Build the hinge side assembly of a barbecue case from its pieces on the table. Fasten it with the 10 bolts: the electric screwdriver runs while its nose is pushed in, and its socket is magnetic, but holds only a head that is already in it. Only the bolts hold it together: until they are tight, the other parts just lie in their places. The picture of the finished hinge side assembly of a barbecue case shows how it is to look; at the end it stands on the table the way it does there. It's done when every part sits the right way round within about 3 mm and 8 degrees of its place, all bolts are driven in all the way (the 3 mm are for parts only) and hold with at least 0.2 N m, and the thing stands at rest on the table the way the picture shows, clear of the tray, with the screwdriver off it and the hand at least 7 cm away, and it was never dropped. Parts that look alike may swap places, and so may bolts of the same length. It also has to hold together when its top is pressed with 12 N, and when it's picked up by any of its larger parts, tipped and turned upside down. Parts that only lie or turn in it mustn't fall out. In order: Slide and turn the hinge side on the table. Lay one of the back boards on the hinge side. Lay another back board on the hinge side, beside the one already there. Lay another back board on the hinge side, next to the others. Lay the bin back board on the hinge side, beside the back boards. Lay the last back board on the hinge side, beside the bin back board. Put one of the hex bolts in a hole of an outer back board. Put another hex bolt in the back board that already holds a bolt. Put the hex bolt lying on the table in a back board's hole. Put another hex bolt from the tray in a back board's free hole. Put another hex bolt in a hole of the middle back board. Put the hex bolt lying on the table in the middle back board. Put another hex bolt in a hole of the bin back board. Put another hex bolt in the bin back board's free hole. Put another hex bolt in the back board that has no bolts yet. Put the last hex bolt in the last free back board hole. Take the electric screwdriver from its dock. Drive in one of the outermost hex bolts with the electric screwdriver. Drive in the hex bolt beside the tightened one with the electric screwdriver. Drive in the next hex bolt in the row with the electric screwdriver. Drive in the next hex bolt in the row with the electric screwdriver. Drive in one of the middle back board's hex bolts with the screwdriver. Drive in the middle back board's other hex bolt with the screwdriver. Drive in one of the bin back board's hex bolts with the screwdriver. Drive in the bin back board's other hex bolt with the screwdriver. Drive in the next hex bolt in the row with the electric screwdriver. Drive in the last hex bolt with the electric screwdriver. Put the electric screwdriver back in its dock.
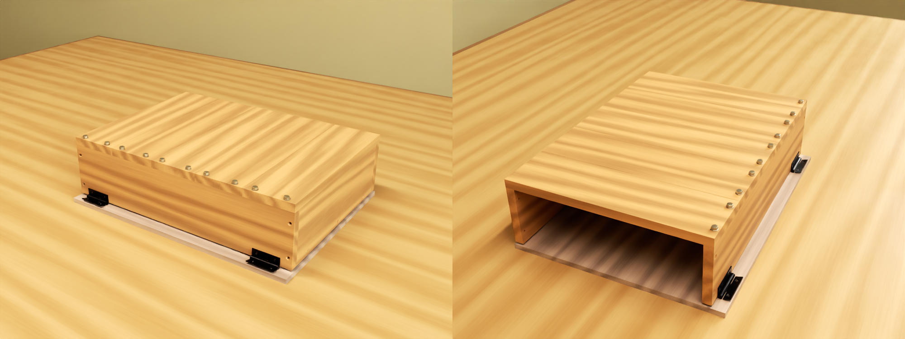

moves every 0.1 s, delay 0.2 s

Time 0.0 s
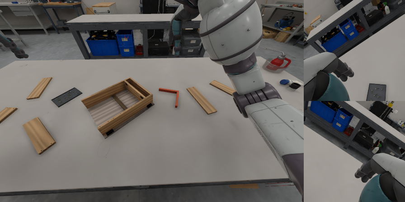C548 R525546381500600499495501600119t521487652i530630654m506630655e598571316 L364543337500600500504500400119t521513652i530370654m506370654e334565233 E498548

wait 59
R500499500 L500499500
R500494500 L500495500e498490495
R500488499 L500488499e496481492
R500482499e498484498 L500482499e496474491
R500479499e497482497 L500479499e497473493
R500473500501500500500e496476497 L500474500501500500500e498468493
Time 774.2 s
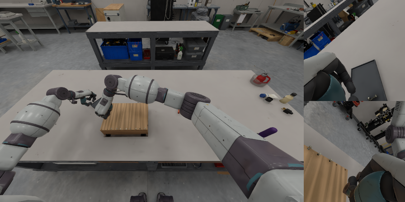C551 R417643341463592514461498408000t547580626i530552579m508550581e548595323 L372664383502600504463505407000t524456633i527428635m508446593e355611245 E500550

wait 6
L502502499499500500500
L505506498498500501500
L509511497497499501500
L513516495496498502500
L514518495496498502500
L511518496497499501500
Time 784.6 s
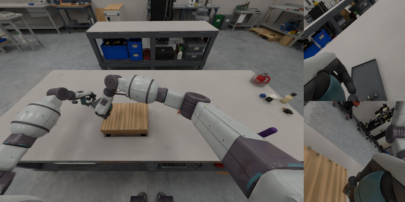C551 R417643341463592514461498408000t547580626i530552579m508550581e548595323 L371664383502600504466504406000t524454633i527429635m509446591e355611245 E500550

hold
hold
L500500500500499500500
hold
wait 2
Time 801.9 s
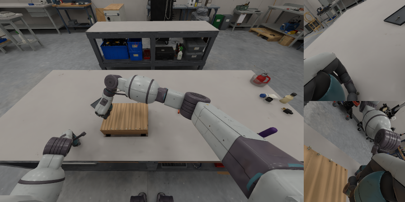C551 R417643341463592514461498408000t547580626i530552579m508550581e548595323 L370676307497600502577504437000t524450633i528433635m509445585e390634173 E500550

Lt500505500i499495500
Lt500505500i499493500m500500503
Li499495500m500500505
Lt500503500i500498500m500500506
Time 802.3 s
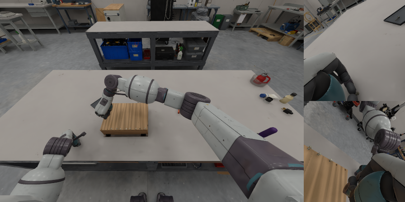C551 R417643341463592514461498408000t547580626i530552579m508550581e548595323 L370676307497600502577504437000t524455633i527428635m509445585e390634173 E500550

Lm499500505
Li500501501
hold
Lm500500501
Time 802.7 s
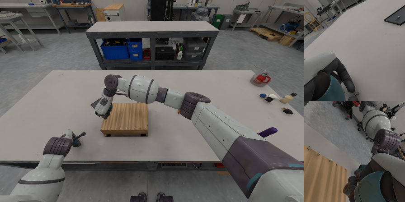C551 R417643341463592514461498408000t547580626i530552579m508550581e548595323 L370676307497600502577504437001t524457633i527426635m508445592e390634173 E500550

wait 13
Li499499500
hold
hold
hold
hold
hold
hold
hold
hold
hold
hold
Li499500500
hold
hold
hold
hold
hold
hold
Li500500501
hold
hold
hold
hold
hold
hold
L500500500
L500497500i499500500
L500493501499501500500
L500488502498502500500t500499501i500501500
L501485506497504499500
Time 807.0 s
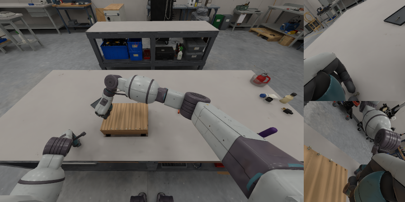C551 R417643341463592514461498408000t547580626i530552579m508550581e548595323 L370675307497600502577504437001t524457633i527426636m508445593e390633173 E500550

L501486511493508499500t500498500i500503499m500500499
L501487515490511498500t500499500i500501500m500500501
L501489517488513498500m500500501
L502489519488514497500m500500501
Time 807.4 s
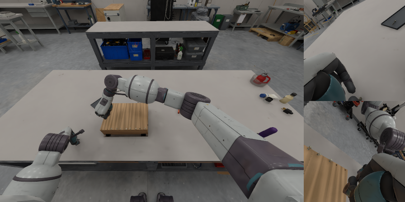C550 R417643341463592514461499408000t547580626i530552579m508550581e548595323 L370670310497600496572499430000t524456633i527428636m508446592e381631181 E500550

L502490519488515497500
L502491518488516497500
L502492518488516496500
L502493518489516496500
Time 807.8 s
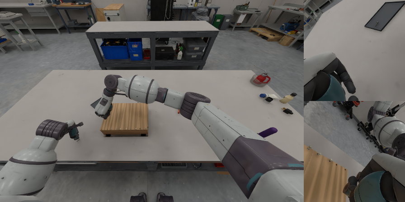C551 R417643341463592514461499408000t547580626i530552579m508550581e548595323 L371666316498598480556484419000t524456633i527428636m508446593e368625195 E500550

L502494518490516496500e477483533
L502494518491516496500
L502494518491517496500
L502495517492517496500
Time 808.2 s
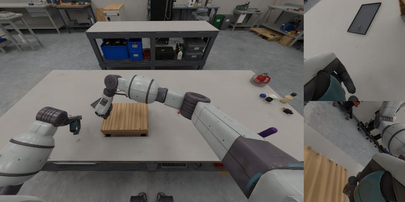C551 R417643341463592514461499408000t547580626i530552579m508550581e548595323 L372663323496594465535469412000t524456633i527428636m508446593e358619209 E500550

L502495517492517496500
L502495517492517495500
L502495517493517495500
L502495517494517495500
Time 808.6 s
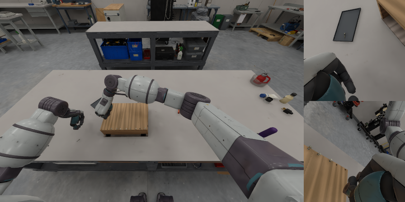C551 R417643341463592514461499408000t547580626i530552579m508550581e548595323 L373661329491589455512456411000t524456633i527428636m508446593e354614222 E500550

L503496517494517495500
L504496517494518495500
L504496517494518495500
L503496517495518495500
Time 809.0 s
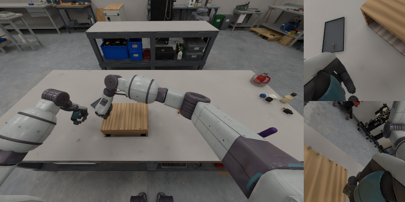C550 R417643341463592514461499408000t547580626i530552579m508550581e548595323 L373659336485585450487448416000t524456633i527428636m508446593e353611234 E500550

L503497516496517494500
L503498516496518494500
L504499516496518494500
L504498516496518494500
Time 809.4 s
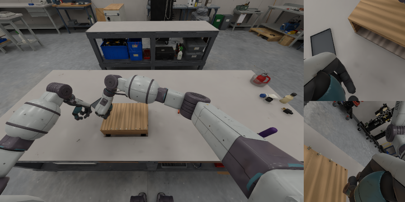C551 R417643341463592514461499408000t547580626i530552579m508550581e548595323 L374657342478583449462444426000t524456633i527428636m508446593e354610245 E500550

L504499516497518493500
L503498516497518493500
L503499516497517493500
L502499517498517493500
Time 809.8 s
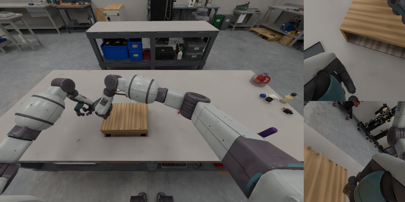C551 R417643341463592514461499408000t547580626i530552579m508550581e548595323 L376657349472583451439445442000t524456633i527428636m508446593e357609255 E500550

L502500516499518493500
L502500516499518493500
L503500516499518492500e505491522
L503500517500517491500e502487522
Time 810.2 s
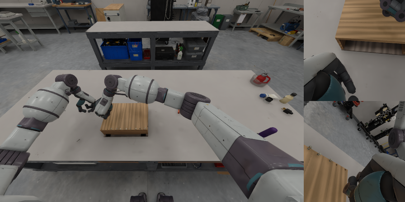C551 R417643341463592514461499408000t547580626i530552579m508550581e548595323 L376656356469584456422451461000t524456633i527428636m508446593e361607264 E500550

L501500517501517491500
L501501516501517491500
L501502516501517491500
L502502517502516491500
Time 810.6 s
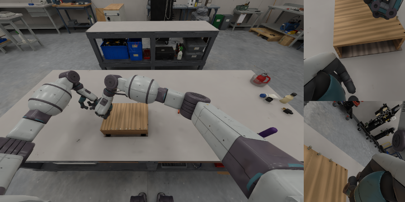C551 R417643341463592514461499408000t547580626i530552579m508550581e548595323 L377657363470588464409462482000t524456633i527428636m508446593e363604273 E500550

L502503517502516491500e507490520
L501503516503516490500e504486520
L500503517504516490500
L501504517504516489500
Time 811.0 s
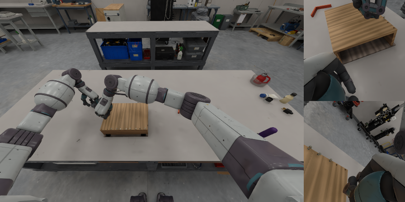C551 R417643341463592514461499408000t547580626i530552579m508550581e548595323 L378658370474593473403474504000t524456633i527428636m508446593e366600282 E500550

L502505517505515489500
L501505517505515489500
L501506517506514489500
L500506517507514489500
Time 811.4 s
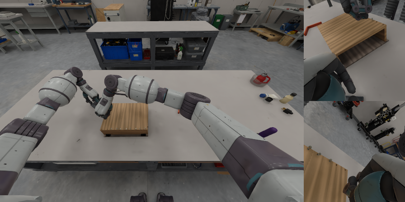C551 R417643341463592514461499408000t547580626i530552579m508550581e548595323 L379660378485597483403489524000t524456633i527428636m508446593e371598290 E500550

L500508516507513490500
L500507515507512491500
L501506512505508493500
L500504507503505496500
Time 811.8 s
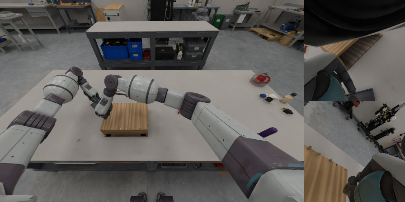C551 R417643341463592514461499408000t547580626i530552579m508550581e548595323 L379663385498600494409501542000t524456633i527428636m508446593e378594298 E500550

hold
L500501501501501500500
hold
hold
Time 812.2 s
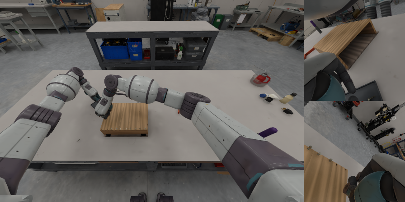C551 R417643341463592514461498408000t547580626i530552579m508550581e548595323 L380664387504600498412505548000t524456633i527428636m508446593e380593301 E500550

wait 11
L499501499
L498505496
L496509492
L494515488500499500500
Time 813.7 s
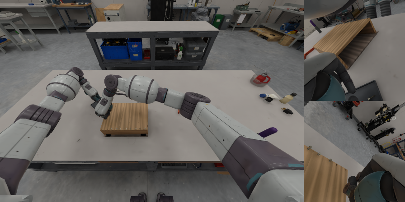C551 R417643341463592514461498408000t547580626i530552579m508550581e548595323 L380665387504600498412504548000t524456633i527428636m508446593e380594300 E500550

L493517488
L495517490500499500500
L497513495
L499510498
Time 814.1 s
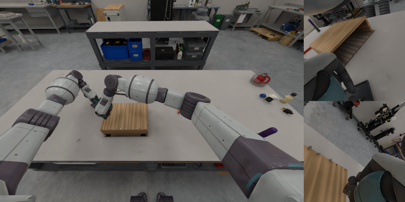C550 R417643341463592514461498408000t547580626i530552579m508550581e548595323 L377671383504600498412504547000t524456633i527428636m508446593e378597296 E500550

L500506500
hold
hold
L500500500
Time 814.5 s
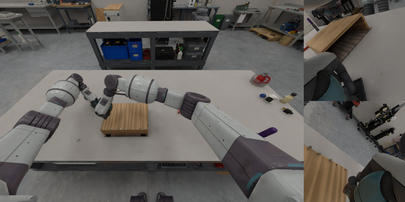C551 R417643341463592514461498408000t547580626i530552579m508550581e548595323 L377674382504600498412504546000t524456633i527428636m508446593e378598296 E500550

L500501500
hold
hold
hold
hold
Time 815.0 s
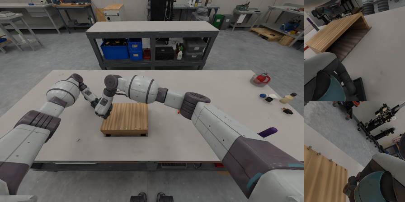C551 R417643341463592514461498408000t547580626i530552579m508550581e548595323 L377674382504600498412504547000t524456633i527428636m508446593e378598296 E500550

L500501500
L501503500
L501504500
L501504500
L500500500
hold
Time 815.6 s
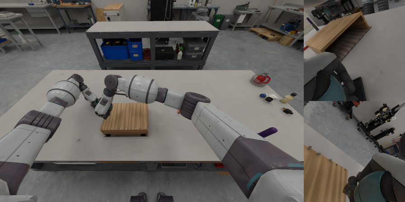C551 R417643341463592514461499408000t547580626i530552579m508550581e548595323 L377675382504600498412504546000t524456633i527428635m508446593e379598297 E500550

hold
hold
hold
hold
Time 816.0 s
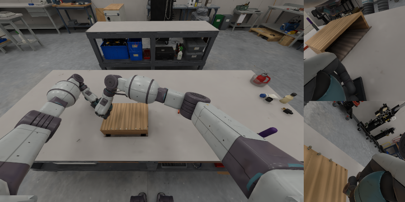C551 R417643341463592514461498408000t547580626i530552579m508550581e548595323 L377675382504600498412504547000t524456633i527428635m508446593e379598296 E500550

hold
Li500500499
hold
L500501500t500499500i500502500
L500501500t500498499i500502500m500500499
L500501500t501496498i501503499m500500496
L500502500t501496498i501504498
Lt500498499i500502499m500500496
Lt500498500i500502500m500500496
Li500501500m500500496
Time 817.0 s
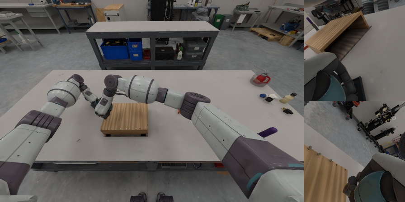C551 R417643341463592514461498408000t547580626i530552579m508550581e548595323 L377676382504600498412504546000t525452631i528432634m508446589e379598297 E500550

Lt500498500m500500496
L500501500i500502500m500500496
Lt500498500m500500496
Lm500500496
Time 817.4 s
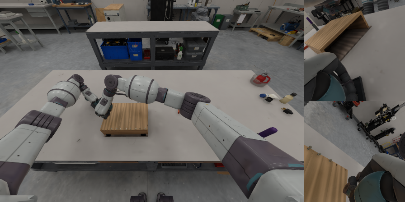C551 R417643341463592514461499408000t547580626i530552579m508550581e548595323 L377676382504600498412504546000t525451632i528433634m509445584e379598297 E500550

Lm500499497
L499502500m500499499
hold
L500501500m500500501
hold
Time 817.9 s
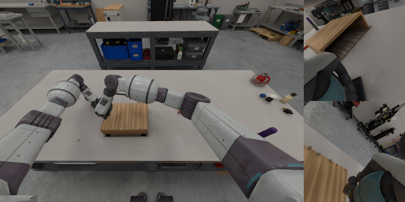C550 R417643341462592514461499408000t547580626i530552579m508550581e548595323 L377676382504600498412504546000t525450632i528433634m509445580e379598297 E500550

hold
Lm500500501
hold
Le511511501
